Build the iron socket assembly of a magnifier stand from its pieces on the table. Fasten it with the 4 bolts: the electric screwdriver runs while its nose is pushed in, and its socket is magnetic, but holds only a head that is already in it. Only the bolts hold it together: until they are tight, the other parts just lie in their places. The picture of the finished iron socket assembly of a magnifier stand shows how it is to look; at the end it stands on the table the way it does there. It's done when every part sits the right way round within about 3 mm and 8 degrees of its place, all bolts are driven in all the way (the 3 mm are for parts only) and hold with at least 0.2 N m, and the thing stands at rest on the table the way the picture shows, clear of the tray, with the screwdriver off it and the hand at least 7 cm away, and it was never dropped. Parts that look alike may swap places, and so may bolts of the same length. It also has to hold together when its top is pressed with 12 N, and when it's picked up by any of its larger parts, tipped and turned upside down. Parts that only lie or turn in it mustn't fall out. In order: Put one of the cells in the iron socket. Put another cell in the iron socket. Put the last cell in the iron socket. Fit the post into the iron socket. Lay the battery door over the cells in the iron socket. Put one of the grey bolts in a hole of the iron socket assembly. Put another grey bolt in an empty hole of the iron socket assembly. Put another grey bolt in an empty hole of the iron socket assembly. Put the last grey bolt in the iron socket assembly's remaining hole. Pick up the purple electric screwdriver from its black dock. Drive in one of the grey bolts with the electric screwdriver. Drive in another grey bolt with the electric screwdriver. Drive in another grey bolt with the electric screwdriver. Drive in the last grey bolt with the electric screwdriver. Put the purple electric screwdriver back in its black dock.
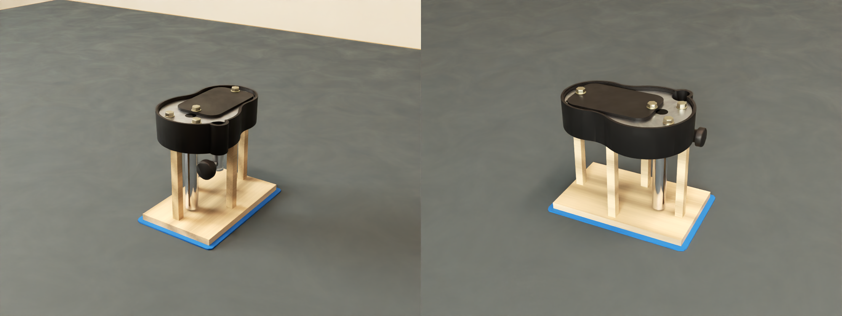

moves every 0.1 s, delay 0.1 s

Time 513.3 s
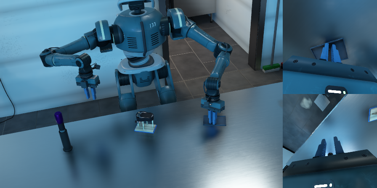C533 R409737630501600500593500463026e355698678 L563775607498599484425509566010e589716685

hold
hold
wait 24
L500501500500500500490
hold
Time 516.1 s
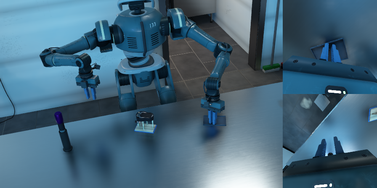C533 R409737630501600500593500463026e355698678 L563775607498599484425509566010e589716685

hold
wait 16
L500498500
L500493500
L500480499
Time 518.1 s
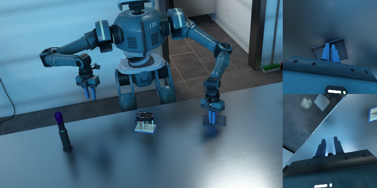C533 R409737630501600500593500463026e355698678 L563775607498599485425509566006e590716685

L499468500
L492461501501502503500
L481462502501506507500
L465469503501512512500
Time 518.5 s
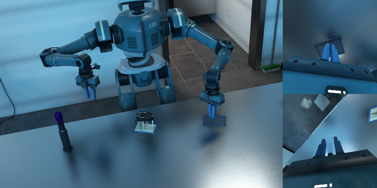C533 R409737630500600500593500463026e355698678 L562763607497599485426508566006e591712685

L449480503500517518500
L440487503499519522500
L438489504498519523500
L438488504495519523500
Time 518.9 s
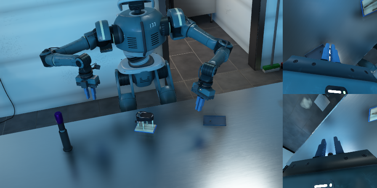C533 R409737630500600500593500463026e355698678 L542753608470595488443492582006e588712682

L439486503494518523500
L439484503493517523500
L438483504491516524500
L439485505489514524500
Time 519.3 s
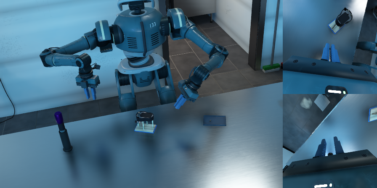C533 R409737630500600500593500463026e355698678 L515747609437578494472484595006e581719679

L444487505489512523500
L452492504491510518500
L461500502494506513500
L469506501496503508500
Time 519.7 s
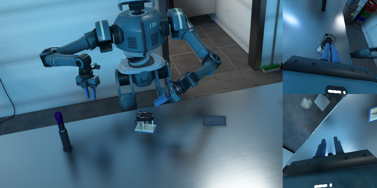C533 R409737630500600500593500463026e355698678 L491742611415553498494494600006e571728677

L474510501497502505500
L476512500
L477514500499500501500
L481512500
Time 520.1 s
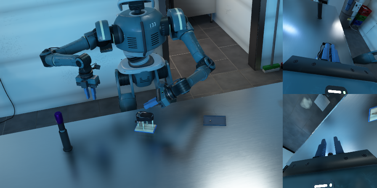C533 R409737630500600500593500463026e355698678 L479746611411545499498498600006e564732676

L488509501
L494506501
hold
hold
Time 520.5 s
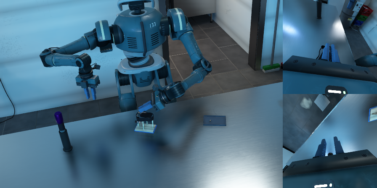C533 R409737630500600500593500463026e355698678 L473750611410544499498499600006e560734676

hold
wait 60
L500501499
L500502499500501500500
L500503500
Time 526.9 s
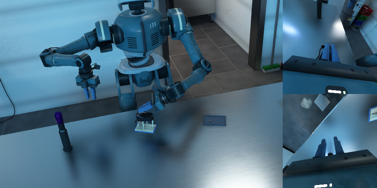C533 R409737630501600500593500463026e355698678 L473750611410544499498499600006e560734676

L500504501
hold
hold
hold
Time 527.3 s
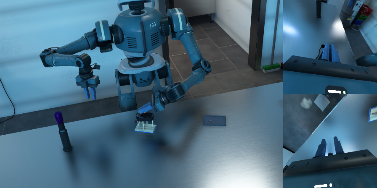C533 R409737630501600500593500463026e355698678 L473751611410544500499499600006e559735676

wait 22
L500502500
L500503500
L501504500
L501503499
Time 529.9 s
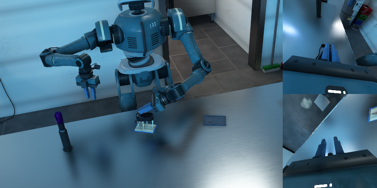C533 R409737630501600500593500463026e355698678 L473752611410544500499499600006e559735676

L500503499
L500502500
L500502500
L500502500
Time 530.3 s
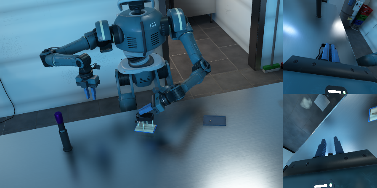C533 R409737630501600500593500463026e355698678 L473753611410544500499499600006e559735676

L499502500500500502500
L499502500500500504500
L500501500500499508500
L501500500500499511500
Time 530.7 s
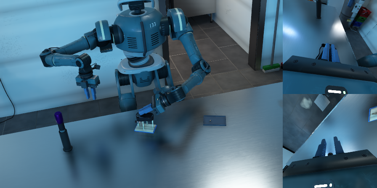C533 R409737630501600500593500463026e355698678 L473753611408540499499499600006e558736677

L502500500500500513500
L502499500500500514500
L502500500500500515500
L502500500500500514500
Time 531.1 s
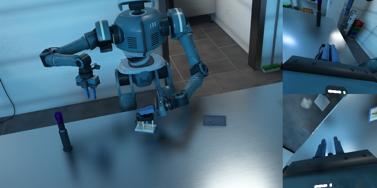C533 R409737630501600500593500463026e355698678 L474754611402521499499499600006e556742681

L501501499500500509500
hold
L500500500
hold
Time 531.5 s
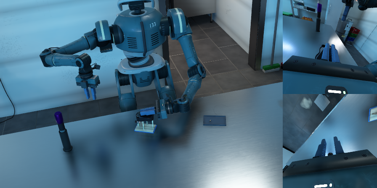C533 R409737630501600500593500463026e355698678 L474754611400510499499499600006e553745682

hold
hold
hold
hold
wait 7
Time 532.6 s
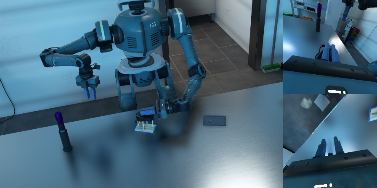C533 R409737630501600500593500463026e355698678 L474754611401510499499499600006e553745683

hold
hold
hold
hold
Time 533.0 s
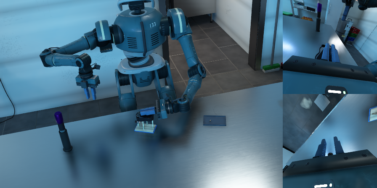C533 R409737630501600500593500463026e355698678 L474754611401510499499499600006e553745683

hold
hold
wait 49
L500500500500500500514
L500500500500500500504
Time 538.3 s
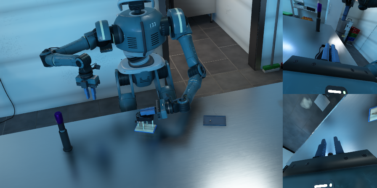C533 R409737630501600500593500463026e355698678 L474754611401510499499499600006e553745683

hold
hold
hold
hold
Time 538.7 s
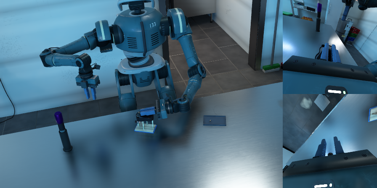C533 R409737630501600500593500463026e355698678 L474754611401510499499499600010e553745683

hold
hold
hold
hold
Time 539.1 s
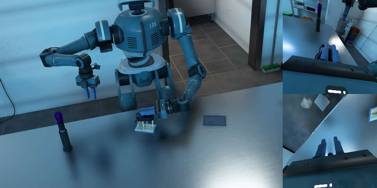C533 R409737630501600500593500463026e355698678 L474754611401510499499499600010e553745683

hold
hold
hold
hold
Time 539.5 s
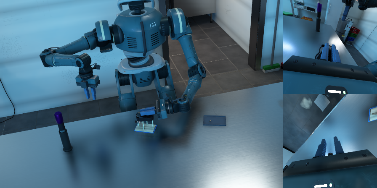C533 R409737630501600500593500463026e355698678 L474754611401510499499499600010e553745683

hold
hold
hold
hold
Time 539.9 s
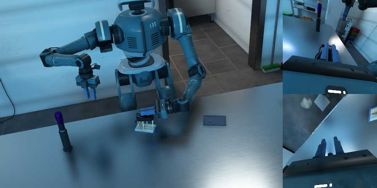C533 R409737630501600500593500463026e355698678 L474754611401510499499499600010e553745683

hold
hold
hold
hold
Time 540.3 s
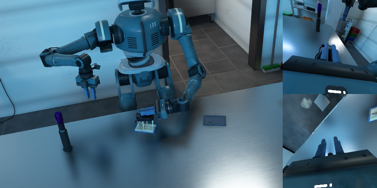C533 R409737630501600500593500463026e355698678 L474754611401510499499499600010e553745683

hold
hold
hold
hold
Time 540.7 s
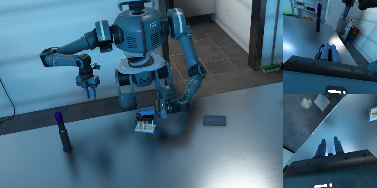C533 R409737630501600500593500463026e355698678 L474754611401510499499499600010e553745683

hold
hold
hold
hold
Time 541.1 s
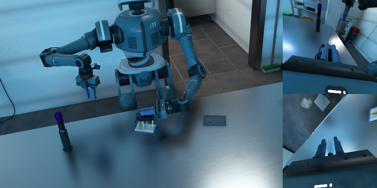C533 R409737630501600500593500463026e355698678 L474754611401510499499499600010e553745683

hold
hold
hold
hold
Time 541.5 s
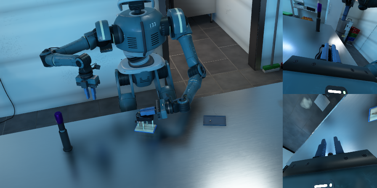C533 R409737630501600500593500463026e355698678 L474754611401510499499499600010e553745683

hold
hold
hold
hold
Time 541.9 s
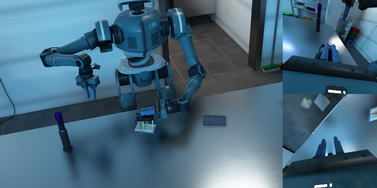C533 R409737630501600500593500463026e355698678 L474754611401510499499499600010e553745683

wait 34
L500499500
L500495500
L502489500
L507484500
L513479500501500500500
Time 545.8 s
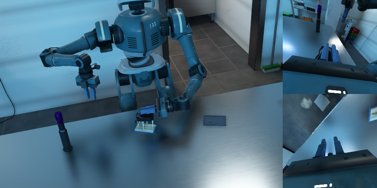C533 R409737630501600500593500463026e355698678 L475751611401510499499499600010e554744682

L521475499503500499500
L527476499509499496500
L529487499522496491500
L530499500534493487500
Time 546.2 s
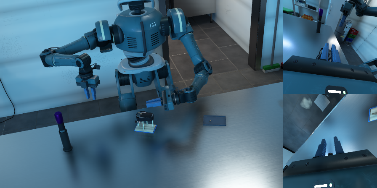C533 R409737630501600500593500463026e355698678 L484741611401515499497488599010e562741682

L531506500539490485500
L532508499540488484504
L531509499539485483500
L531509500539482483500
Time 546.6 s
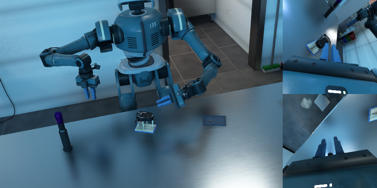C533 R409737630501600500593500463026e355698678 L498744611408538499474439575014e574731681

L531508501537480484500
L532508501536477484500
L531508501534475483500
L531507500533473483500
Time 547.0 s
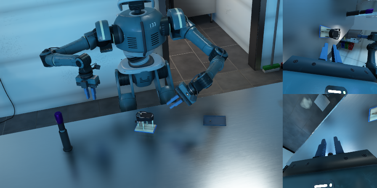C533 R409737630501600500593500463026e355698678 L512747612421561499440422520014e582722681

L532508499531471484500
L533509500529469484505
L533508501527468483500
L533507501525466483503
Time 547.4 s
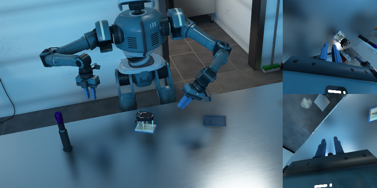C533 R409737630500600500593500463026e355698678 L526750612439579499428444458018e587713682

L533507500523464484500
L533507500520463484500
L533506500518462483500
L532506499516461483500
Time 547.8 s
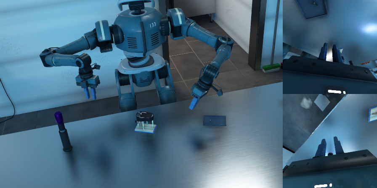C533 R409737630500600500593500463026e355698678 L540753613461592500456481412017e590706682

L533506499513459483500
L533506501510459483504
L532506501507459484500
L530510501505462485500
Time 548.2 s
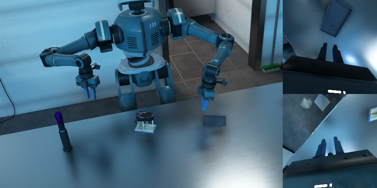C533 R409737630501600500593500463026e355698678 L553755613485599501513503401021e591701682

L522518501503472489500
L514525501501483493500
L507528501500491496500
L502526500500496498500
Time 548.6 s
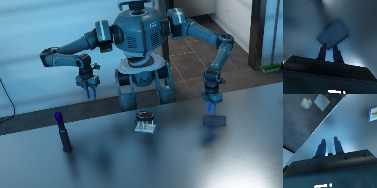C533 R409737630501600500593500463026e355698678 L562764613499600502549502413021e591702682

L500520500500498500506
L500513499
L500506500500501500497
hold
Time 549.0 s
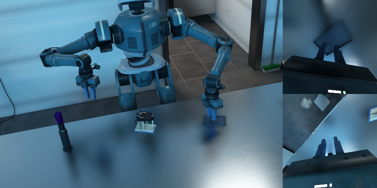C533 R409737630500600500593500463026e355698678 L562771613500600502551501414027e590706682

hold
hold
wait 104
L500501500500499500489
L500504500500497500500
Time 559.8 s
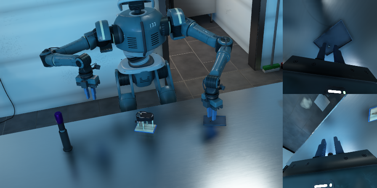C533 R409737630501600500593500463026e355698678 L562771613500600502551501414024e590706681

L500508501500495500490
L500508501500495500500
L500507501500497500500
L500507500
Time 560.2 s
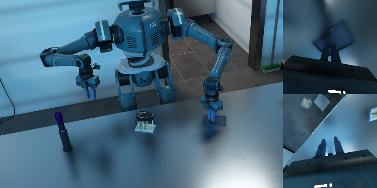C533 R409737630501600500593500463026e355698678 L562774613500600502556501417010e590707682

L500506500
L500503500
hold
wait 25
L500501500500499500490
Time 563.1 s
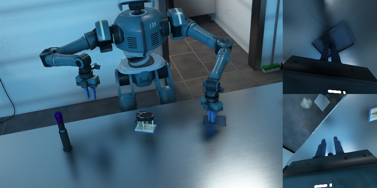C533 R409737630501600500593500463026e355698678 L562776613500600501556501417010e589708682

hold
L500501500500500500500
hold
hold
hold
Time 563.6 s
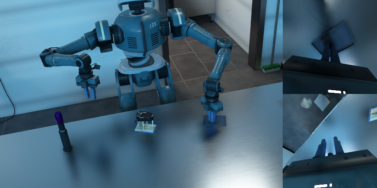C533 R409737630501600500593500463026e355698678 L562776613500600501557501418006e589708682

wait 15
L500496501
L500490501
L500478500
L499469500500501500500
L496464500499506501500
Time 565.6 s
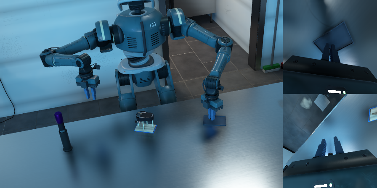C533 R409737630500600500593500463026e355698678 L562771613500600501557501418006e590706682

L492464500498513503500
L482473500496525506500
L473484499492535508500
L470492500490540508500
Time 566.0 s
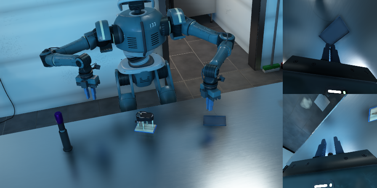C533 R409737630501600500593500463026e355698678 L558757614495600498538500407006e593701683

L470493500488541508500
L470493501486541507500
L470493501484541506500
L469493501483540505500
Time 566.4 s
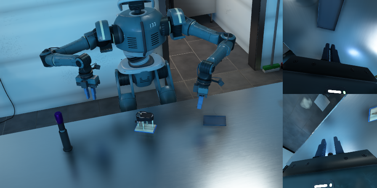C533 R409737630501600500593500463026e355698678 L545753614479597488479483404006e594703685

L469493501481540504500
L469492501479539503500
L470492500477538502500
L470492500476537501500
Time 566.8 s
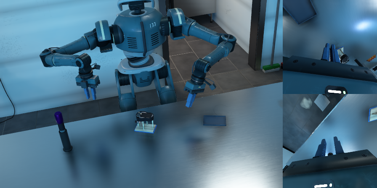C533 R409737630501600500593500463026e355698678 L532750614463590478432458440006e595706687

L470492500474536500500e500505502
L469492501472535499500
L470492501471533498500
L469491500470532498500
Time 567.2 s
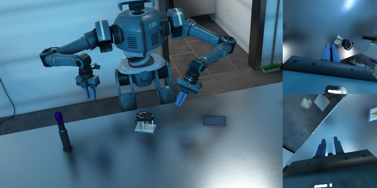C533 R409737630501600500593500463026e355698678 L519747614449580469415447503006e595708688

L469490500469531497500
L469491501468529496500
L471492500468527496500
L471497498472521496500
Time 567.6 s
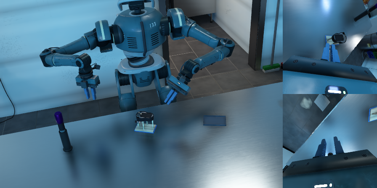C533 R409737630501600500593500463026e355698678 L506743614436567462429467562006e593712687

L472503495478515497500
L475509493486510498500
L479513492492506498500
L481515491496502499500
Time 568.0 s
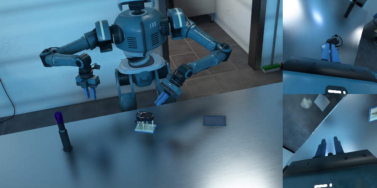C533 R409737630500600500593500463026e355698678 L494744612429556458447495584006e588717684

L482515491498501500500
L487512492
L492508494
L496504497
